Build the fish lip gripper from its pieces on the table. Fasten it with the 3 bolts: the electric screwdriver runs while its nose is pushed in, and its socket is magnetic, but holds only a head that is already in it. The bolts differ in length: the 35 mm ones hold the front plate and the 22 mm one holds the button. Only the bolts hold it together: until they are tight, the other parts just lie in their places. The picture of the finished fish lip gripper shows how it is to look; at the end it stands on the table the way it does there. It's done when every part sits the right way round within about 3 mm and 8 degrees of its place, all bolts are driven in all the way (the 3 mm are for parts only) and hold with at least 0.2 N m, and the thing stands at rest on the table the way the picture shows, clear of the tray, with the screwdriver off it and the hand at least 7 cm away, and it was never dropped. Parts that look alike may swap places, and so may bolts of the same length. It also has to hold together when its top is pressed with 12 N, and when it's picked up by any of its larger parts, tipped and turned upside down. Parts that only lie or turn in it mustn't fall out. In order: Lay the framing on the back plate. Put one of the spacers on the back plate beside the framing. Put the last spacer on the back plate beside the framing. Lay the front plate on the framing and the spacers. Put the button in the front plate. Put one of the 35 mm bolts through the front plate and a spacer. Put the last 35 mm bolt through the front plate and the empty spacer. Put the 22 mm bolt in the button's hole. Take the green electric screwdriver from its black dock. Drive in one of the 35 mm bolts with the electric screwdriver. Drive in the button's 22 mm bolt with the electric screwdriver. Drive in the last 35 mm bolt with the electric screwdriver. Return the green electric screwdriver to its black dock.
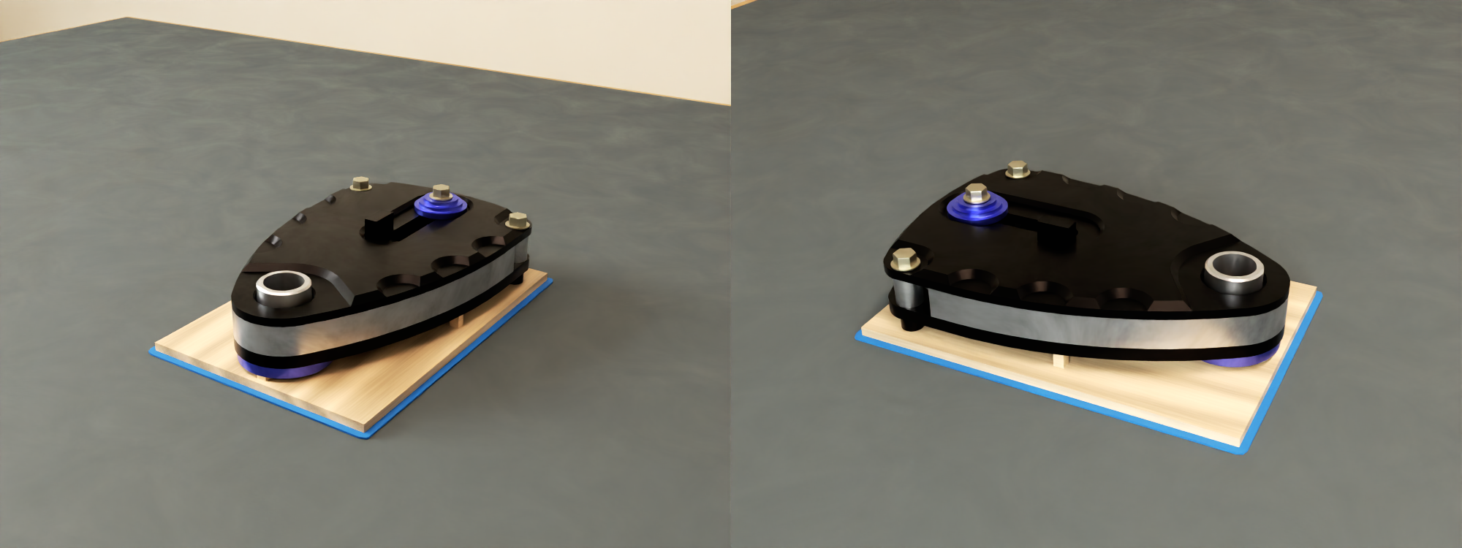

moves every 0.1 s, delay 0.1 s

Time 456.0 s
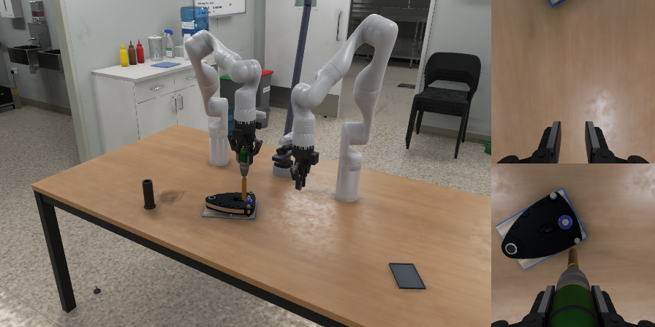C525 R498647588500600497581498442035e457558649 L549665569499600497559503580024e607539592

R502507500
hold
hold
hold
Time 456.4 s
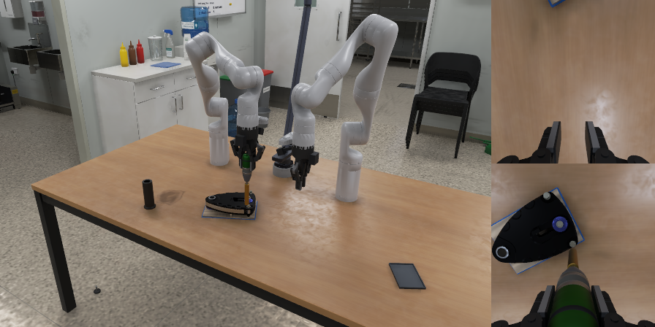C525 R501652587501600496581497442035e457559648 L549665569499600497559503580024e607539592

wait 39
R501500501
R504502506
R506504509
R505504507
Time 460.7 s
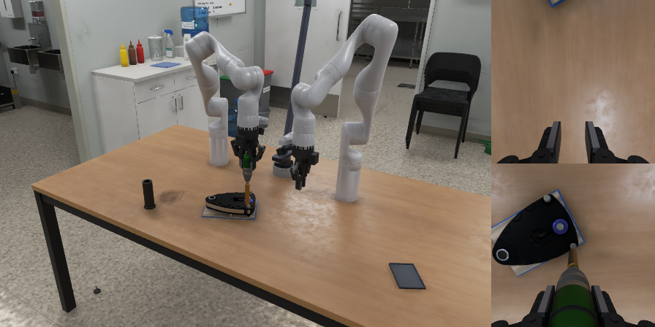C525 R502653589501600497581497442035e457559648 L549665569499600497559503580024e607539592

R502504503
R500505502
R500504501
R500502500
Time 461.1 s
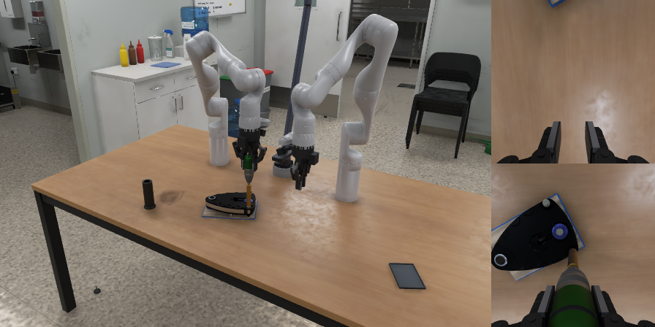C525 R503655590501600496581497442035e458559649 L549665569499600497559503580024e607539592

hold
hold
hold
hold
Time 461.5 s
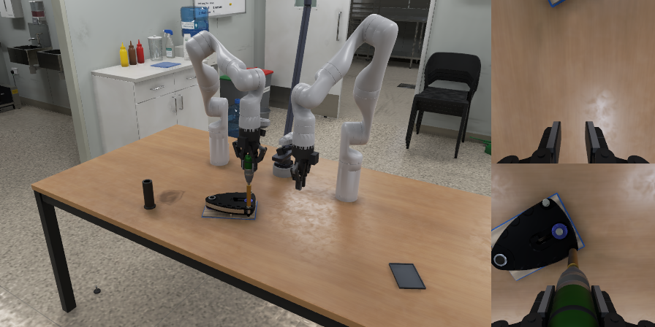C525 R503655590501600496581497442035e458559649 L549665569499600497559503580024e607539592

R500504500
R500505500
R500506500
R500506500
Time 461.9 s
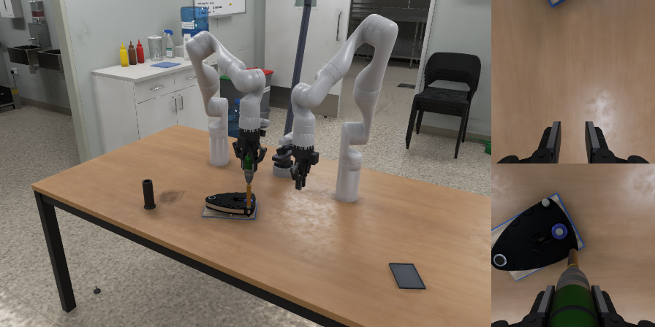C525 R503655590501600496581497442035e458559648 L549665569499600497559503580024e607539592

hold
R500503501
R500505501
R500505501
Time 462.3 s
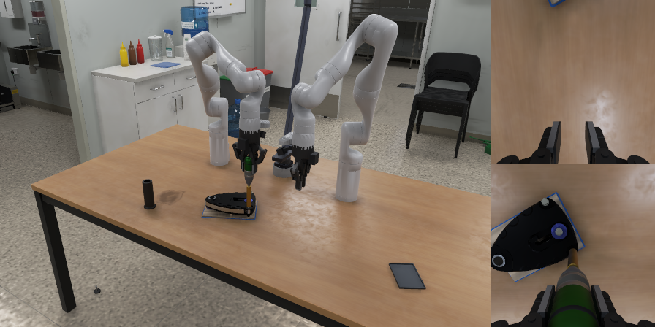C525 R503657590501600496581497442035e458559648 L549665569499600497559503580024e607539592

R500505500
R500506500
R500506500
R499506501
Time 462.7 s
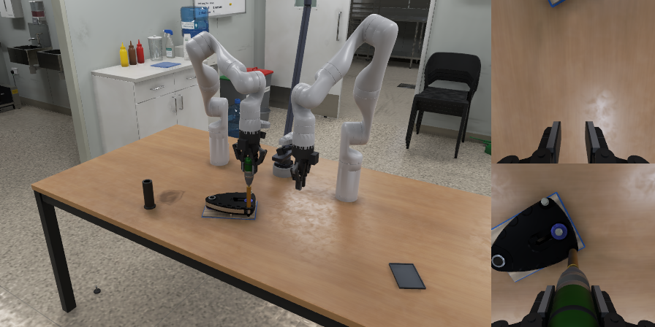C525 R503657590501600496581497442035e458559648 L549665569499600497559503580024e607539592

R499506501
R500506501
R500506500
hold
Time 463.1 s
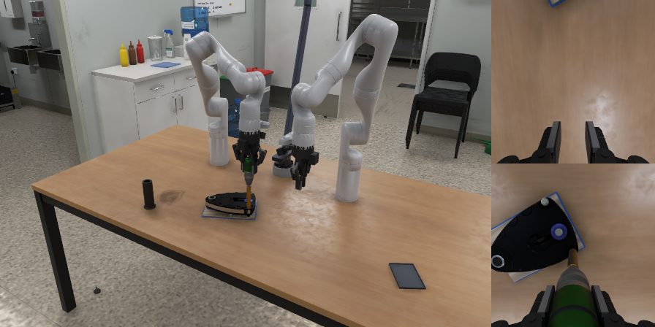C525 R503657590501600496581497442035e457559648 L549665569499600497559503580024e607539592

R500507500
hold
R500507501
R499507501
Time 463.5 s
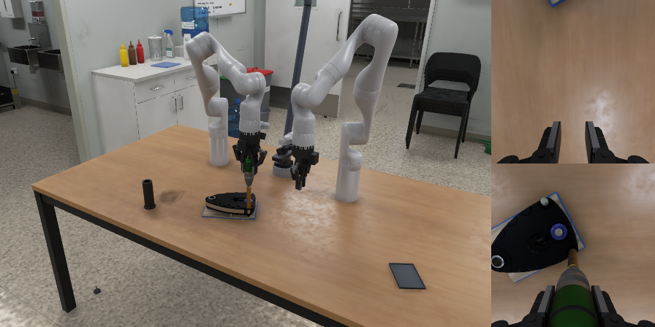C525 R503658590501600496581497442035e458559648 L549665569499600497559503580024e607539592

hold
R499507500
hold
R500507500
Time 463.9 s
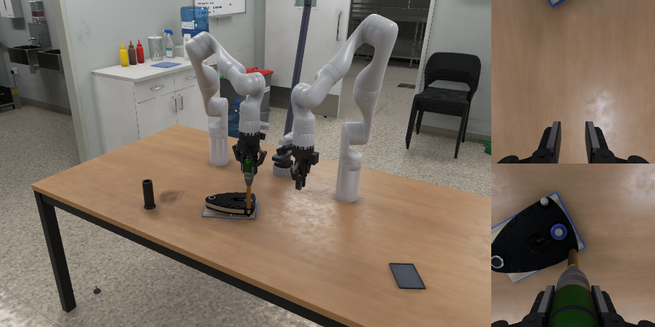C525 R503658590501600496581497442035e457559648 L549665569499600497559503580024e607539592

hold
R500507501
hold
R500507501
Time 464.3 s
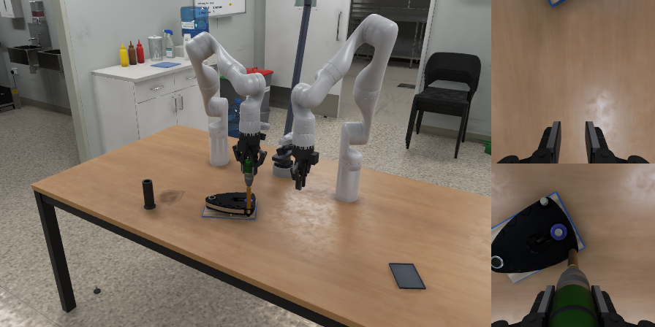C525 R503659590501600496581497442035e458560647 L549665569499600497559503580024e607539592

hold
R500507501
R500508501
hold
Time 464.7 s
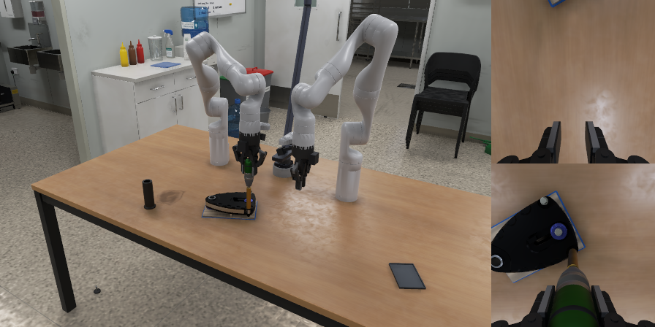C525 R503659590501600496582497442035e458560647 L549665569499600497559503580024e607539592

hold
hold
R500509501
hold
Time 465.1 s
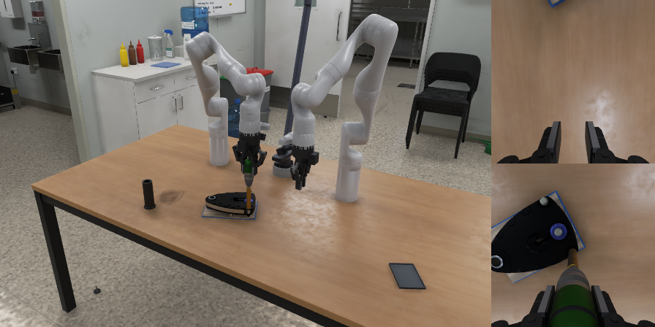C525 R503659590501600496581497442035e458560647 L549665569499600497559503580024e607539592

hold
hold
Re502500499
hold
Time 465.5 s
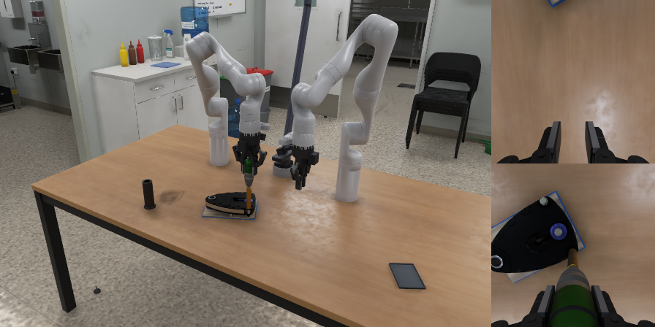C525 R503659590501600496581497442035e458560647 L549665569499600497559503580024e607539592

hold
hold
hold
hold
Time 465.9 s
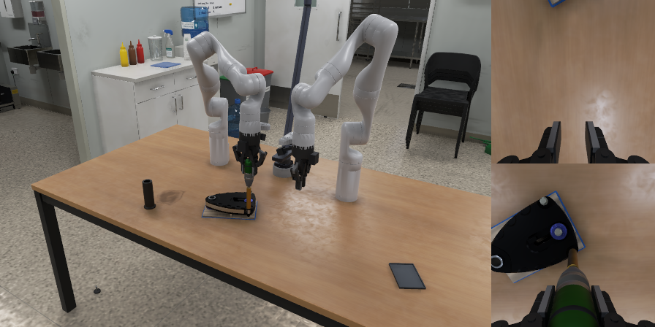C525 R503659590500600496581497442035e459559648 L549665569499600497559503580024e607539592

hold
hold
hold
hold
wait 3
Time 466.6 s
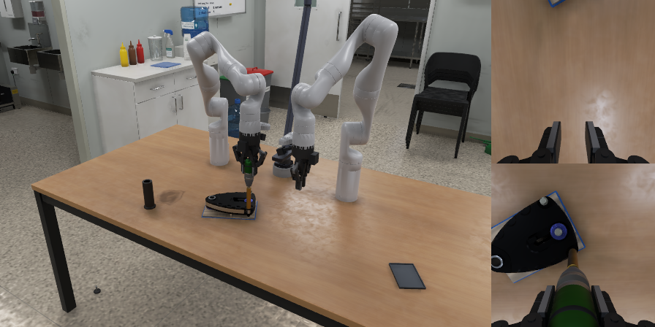C525 R503659590501600496581497442035e459559648 L549665569499600497559503580024e607539592

hold
hold
hold
hold
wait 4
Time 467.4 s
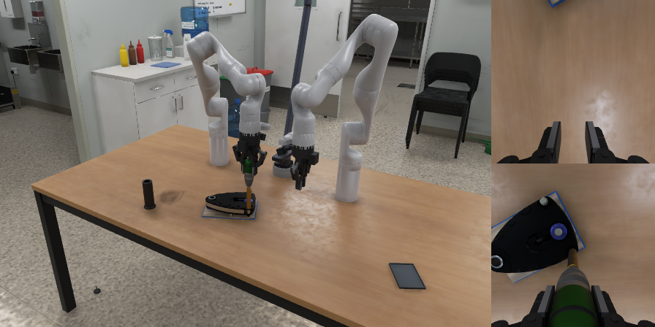C525 R503659590500600496581497442035e459559648 L549665569499600497559503580024e607539592

hold
hold
hold
hold
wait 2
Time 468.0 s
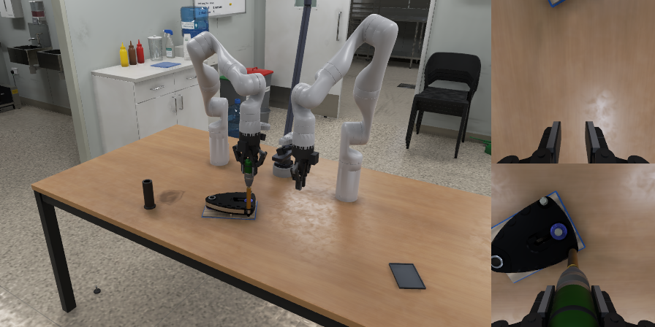C525 R503659590500600496581497442035e459559648 L549665569499600497559503580024e607539592

hold
hold
hold
hold
hold
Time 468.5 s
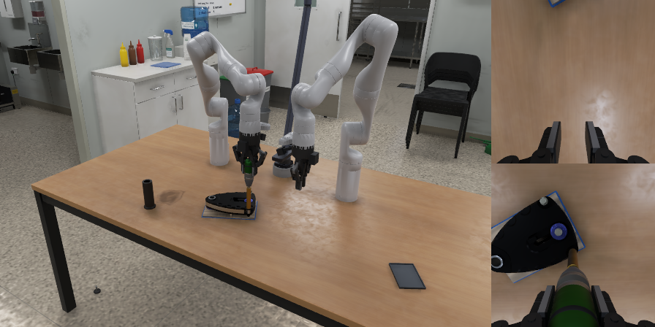C525 R503659590500600496581497442035e459559648 L549665569499600497559503580024e607539592

R500506501
R500501501
R500495501
R500491501
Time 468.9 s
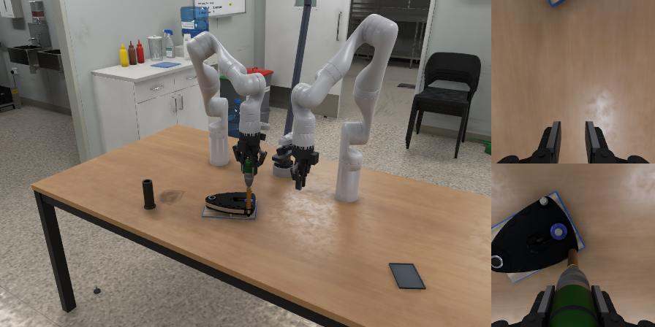C525 R503658590501600496581497442035e459559648 L549665569499600497559503580024e607539592

R500486502
R500477502
R498478508
R496486518
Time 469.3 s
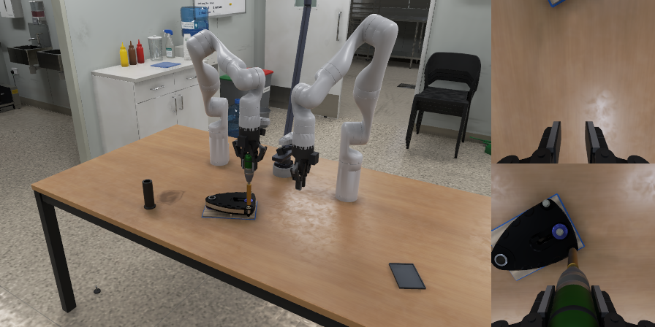C525 R503653591501600496581497442035e458557650 L549665569499600497559503580024e607539592

R496495524
R497502520
R498504513
R500502506
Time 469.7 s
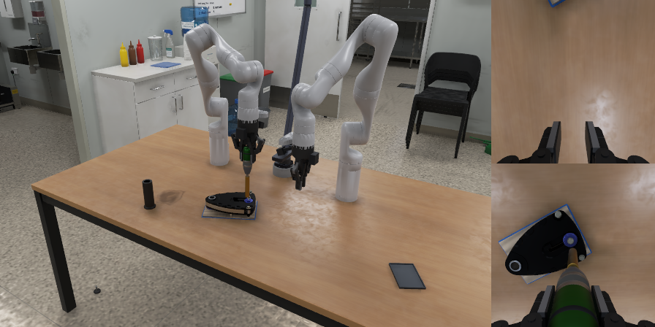C525 R501650599501600496581497442035e456552657 L549665569499600497559503580024e607539592

hold
hold
hold
R500499500
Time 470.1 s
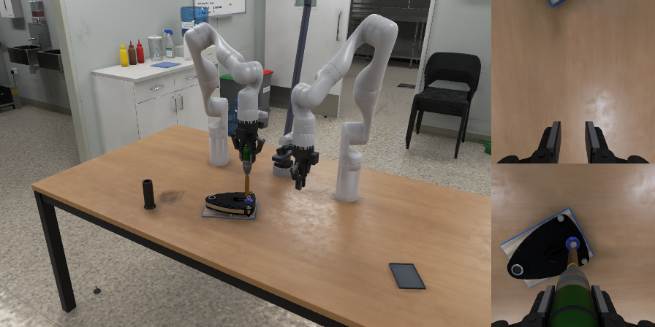C525 R501651600501600496581497442035e456552658 L549665569499600497559503580024e607539592

hold
hold
hold
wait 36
R502500502
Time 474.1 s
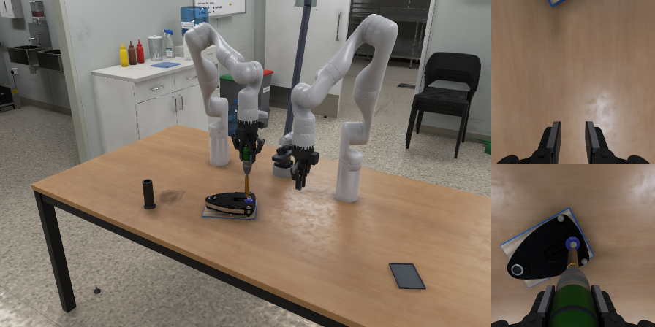C525 R501651600501600496581497442035e456552658 L549665569499600497559503580024e607539592

R505501507
R506502508
R504503505
R501504501
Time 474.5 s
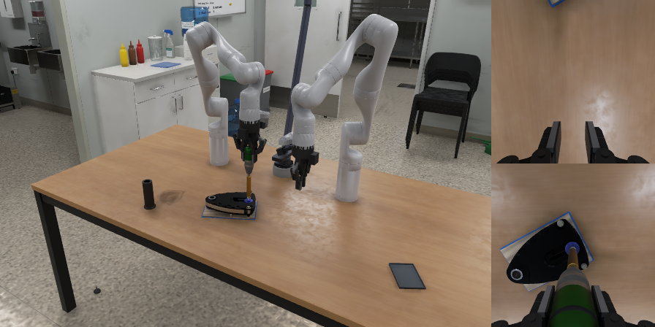C525 R503652603501600496581497442035e457551659 L549665569499600497559503580024e607539592

R500504500
hold
R500501500
hold
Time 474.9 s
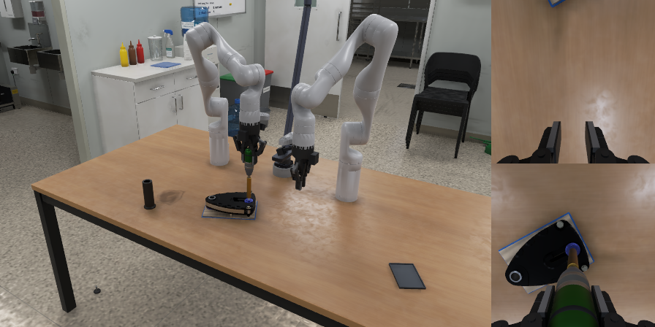C525 R503654603501600496581497442035e457552658 L549665569499600497559503580024e607539592

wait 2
R500500500
R500503500
R500504500
R500505500
R500507501
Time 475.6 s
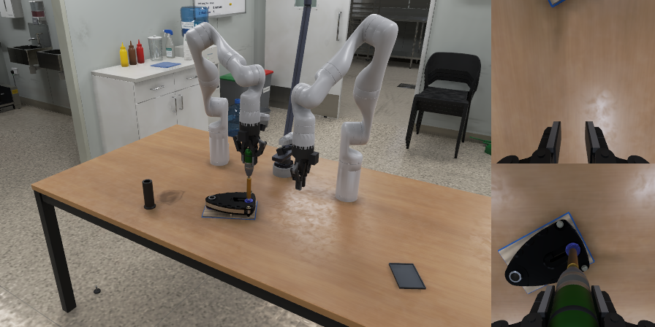C525 R503654602501600496581497442035e457552658 L549665569499600497559503580024e607539592

hold
R500506500
R500506500
R500507500
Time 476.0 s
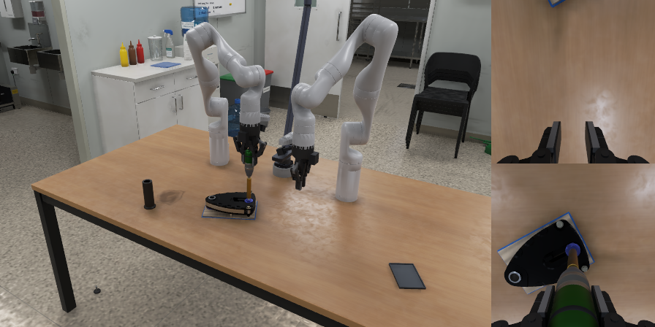C525 R503655603501600496581497442035e457552658 L549665569499600497559503580024e607539592

hold
R500507500
R500507500
R500508500
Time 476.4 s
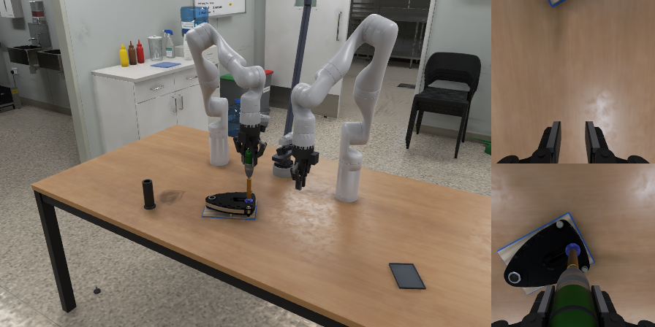C525 R503655602501600496581497442035e457552657 L549665569499600497559503580024e607539592

hold
hold
hold
R500508501
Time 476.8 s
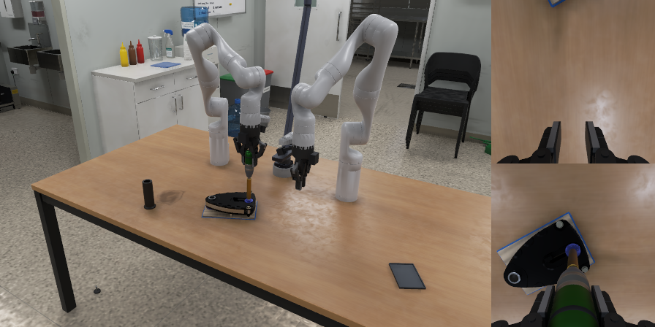C525 R503656602500600497581498442035e457552657 L549665569499600497559503580024e607539592

hold
hold
hold
hold
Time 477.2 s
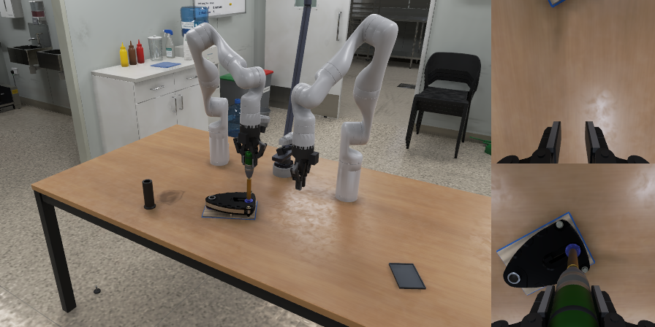C525 R503656603500600496581497442035e457552657 L549665569499600497559503580024e607539592

R500507500
R500507500
R500507500
R500507500
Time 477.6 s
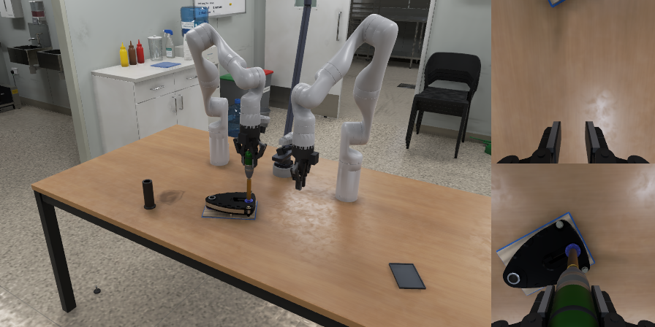C525 R503656603500600496581497442035e457552657 L549665569499600497559503580024e607539592

R500508500
hold
hold
hold
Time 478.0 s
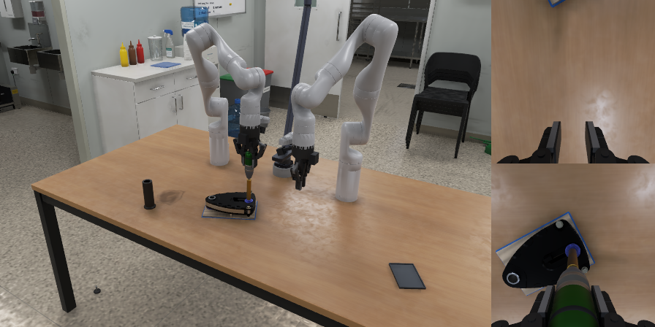C525 R503657602501600496582497443035e457552657 L549665569499600497559503580024e607539592

R500507501
hold
hold
hold
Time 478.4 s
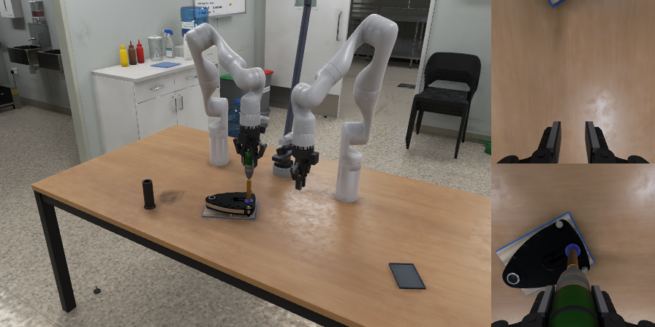C525 R503657602501600496581497442035e457552657 L549665569499600497559503580024e607539592

hold
hold
hold
hold
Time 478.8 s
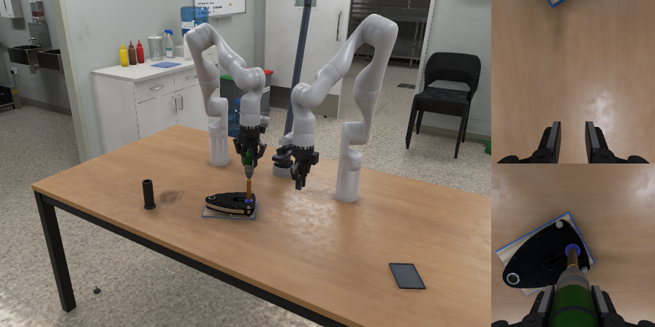C525 R503657602501600496581497442035e457552657 L549665569499600497559503580024e607539592

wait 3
R500503500
R500498500
R500494500
R500491500
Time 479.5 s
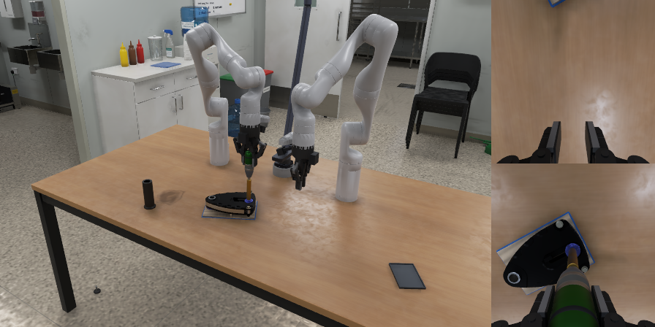C525 R503656602501600496581497442035e457552657 L549665569499600497559503580024e607539592

R499485501
R500480503
R500486511
R500491520
